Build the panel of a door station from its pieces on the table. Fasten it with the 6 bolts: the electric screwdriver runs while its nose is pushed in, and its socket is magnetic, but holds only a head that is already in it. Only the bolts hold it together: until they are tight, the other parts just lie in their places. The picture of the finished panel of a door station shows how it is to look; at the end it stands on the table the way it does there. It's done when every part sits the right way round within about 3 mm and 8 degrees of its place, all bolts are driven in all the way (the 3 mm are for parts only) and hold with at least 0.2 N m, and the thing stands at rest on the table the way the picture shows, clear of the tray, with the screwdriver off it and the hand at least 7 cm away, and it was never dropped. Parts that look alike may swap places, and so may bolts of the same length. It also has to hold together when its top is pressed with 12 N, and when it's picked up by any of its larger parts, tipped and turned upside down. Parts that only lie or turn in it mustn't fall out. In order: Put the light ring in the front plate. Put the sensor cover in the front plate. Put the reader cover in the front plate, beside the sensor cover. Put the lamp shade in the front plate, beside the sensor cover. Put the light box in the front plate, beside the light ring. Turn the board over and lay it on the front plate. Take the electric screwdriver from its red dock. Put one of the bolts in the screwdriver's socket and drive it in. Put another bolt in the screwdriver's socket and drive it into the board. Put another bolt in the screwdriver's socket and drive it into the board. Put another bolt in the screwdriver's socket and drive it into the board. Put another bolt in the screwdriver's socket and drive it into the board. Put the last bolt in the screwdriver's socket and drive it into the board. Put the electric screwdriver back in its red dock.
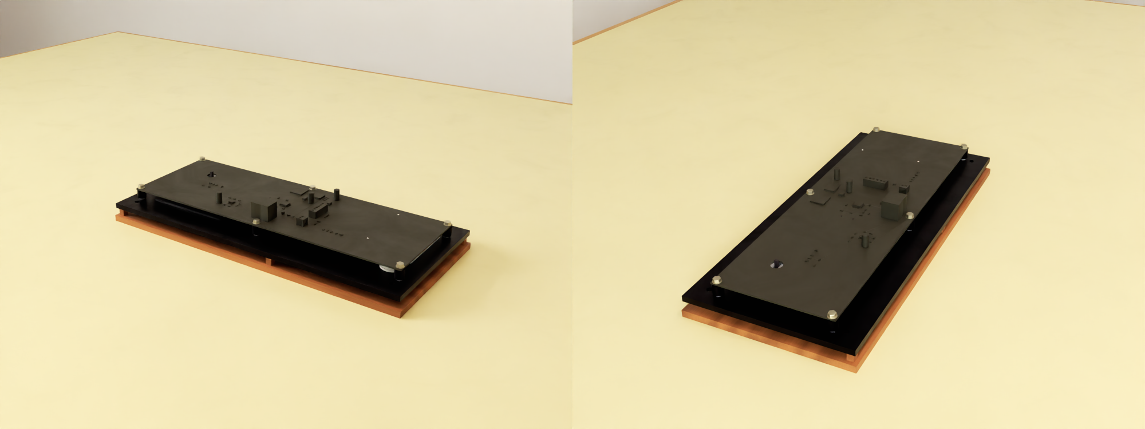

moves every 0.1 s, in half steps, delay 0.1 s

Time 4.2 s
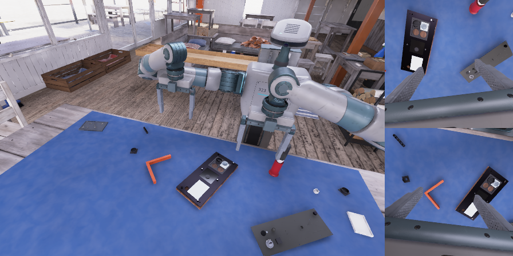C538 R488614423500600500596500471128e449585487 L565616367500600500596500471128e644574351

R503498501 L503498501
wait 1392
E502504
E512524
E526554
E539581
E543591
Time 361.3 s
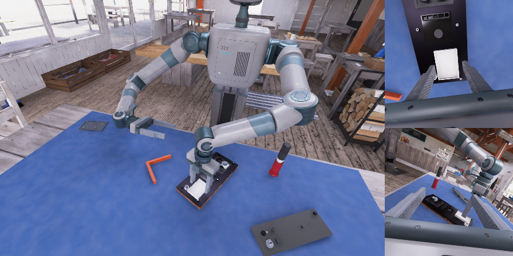C538 R481636420596500470472475408115e419621524 L519668367500600499581500441068e601575384

L603484454504420499540
L607494453504416499540
L607498453503414497540
L608500450505414496517
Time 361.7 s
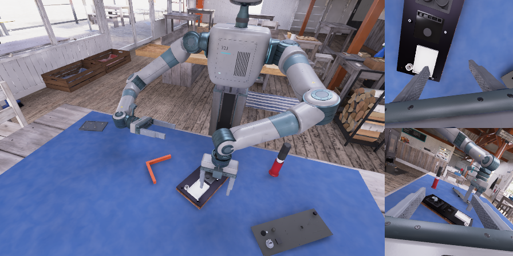C538 R481636419596500470471475408115e419621524 L536666359500600501599500484122e616573382

L608500450505414496500
L610500449505414494500
L611498451503416495500
L611498453503416495500
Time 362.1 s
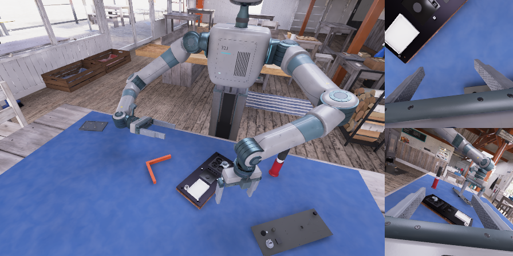C538 R481636420596500470471475408115e419621524 L555666350501600505593497536125e629574382

L611498453502414493500e561494507
L609500452502414493500
L609500452502414493500
L609500452504416493500
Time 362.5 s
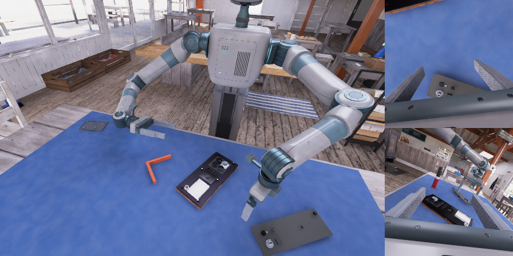C538 R481636420596500470471474408115e419621524 L573666342502600507563494577125e641573383

L609498452503416491500
L606498451503416491500
L605498453501416491500
L598502457501422491500
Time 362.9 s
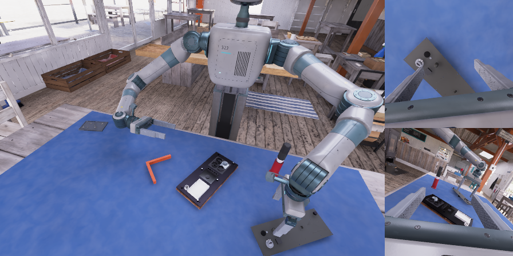C538 R481636420596500470471475408115e419621524 L592666333502599510517489598125e648573385

L587508463500432492500
L566528476500450492500
L543542489500468494500
R501498502 L523544499
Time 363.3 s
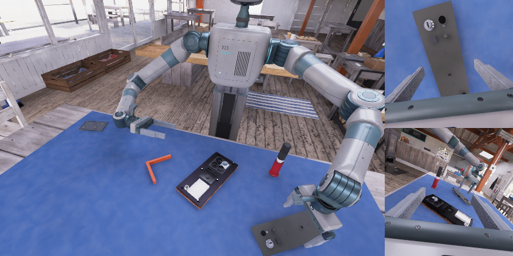C538 R481636420596501470472475408115e419621524 L606669327503599512478489597125e650576386

L509532501
L503518503
L501506504498500501500
hold
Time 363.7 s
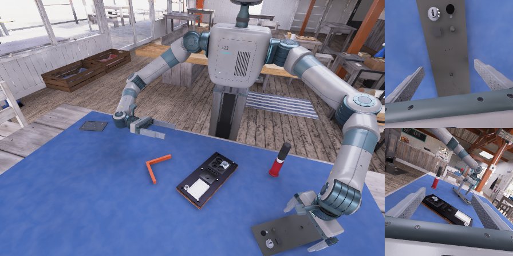C538 R481636420596501470472475408115e419621524 L607675327503599512474489596125e649578386

hold
hold
hold
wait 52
L501498502500500500490
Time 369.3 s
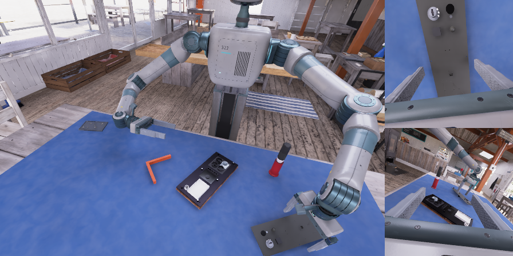C538 R481636420596501470472475408115e419621524 L607675327503599512474489596125e650578386

L499502502
L496504501
L492506502
L492508502
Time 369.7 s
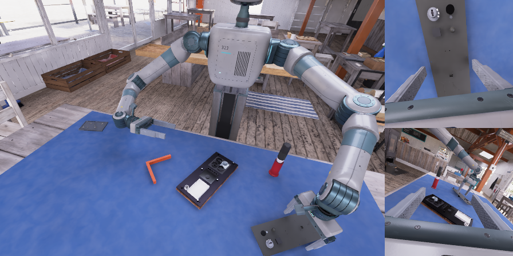C538 R481636420596501470472475408115e419621524 L607675327503599512474489596115e649578386

L493508504
L497510503
L499510502
L501512504
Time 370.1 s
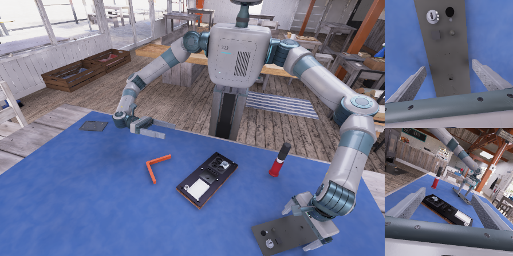C538 R481636420596501470472475408115e419621524 L605677327503599512474489596115e647580386

L501512504
L501510504
L501506504
hold
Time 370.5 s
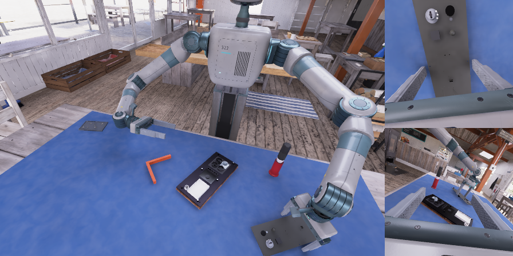C538 R481636420596501470472475408115e419621524 L605679328503599512474489596115e647581386

L501500502
L501498502500500500460
L501498502500500500460
L501498502500500500460
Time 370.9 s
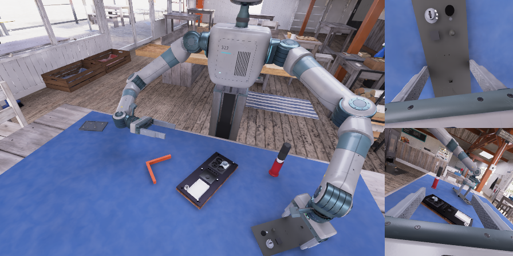C538 R481636420596501470472475408115e419621524 L605680328503599512474489596100e647581386

L501498502500500500490
L501498502500500500490
L501498502500500500490
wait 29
R514498498 L501486502
R535498491 L500464500
R564498483 L499434498
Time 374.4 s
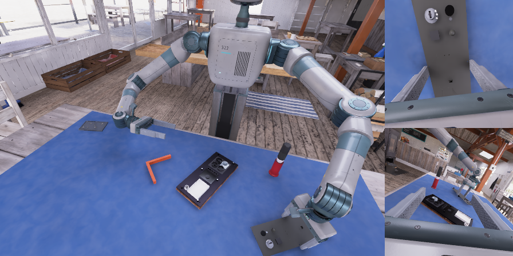C538 R482636419596501470472475408115e420622523 L605679328503599512474489596101e647580386

R592498472 L498406501501500502500e517446495
R609498467500498500500 L489392512503504510500
R619498464 L475390533505508522500
R613496465 L454404556506514534500
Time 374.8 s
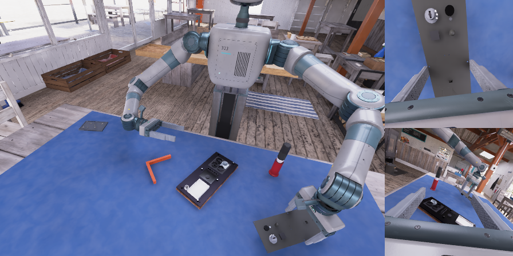C538 R498636414596500471472475407115e424628517 L604663328501599512476488596101e654570386

R602498471499500502500 L434422577507518544500
R589496475e526518456 L421438591508522552500
R576498481 L417446599507524556500
R562498483 L418448601506524559500
